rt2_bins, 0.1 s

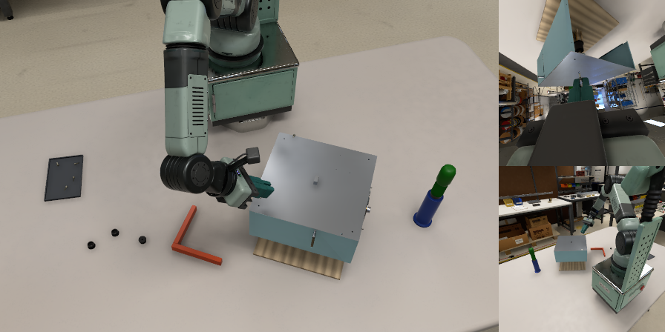R 478 -86 245, -13 72 -68, -98 -17 1, 5. Camera 1046 -285 1085, -60 17 -78, 27 96 0

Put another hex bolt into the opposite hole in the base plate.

0 139 143 128 136 129 125 254
